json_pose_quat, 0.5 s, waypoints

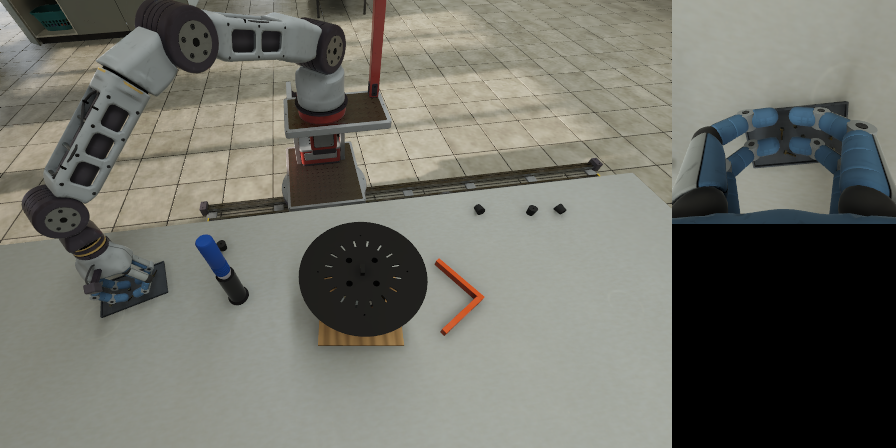R 863 -496 37, 12 2 -99, 22 -97 0, 10, tips 18 -13 131, 18 13 131, -18 13 131, -18 -13 131. Base. Camera 1235 -56 672, -62 6 -78, 13 99 -3
{"arm": {"position": [0.863, -0.496, 0.037], "rotation": [0.005, -0.992, -0.113, -0.063], "gripper": 0.010, "thumb": [0.018, -0.013, 0.131], "index": [0.018, 0.013, 0.131], "middle": [-0.018, 0.013, 0.131], "ring": [-0.018, -0.013, 0.131]}, "base": [0.000, 0.000, 0.000]}

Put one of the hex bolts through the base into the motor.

{"arm": {"position": [0.863, -0.495, 0.035], "rotation": [0.005, -0.994, -0.084, -0.069]}}
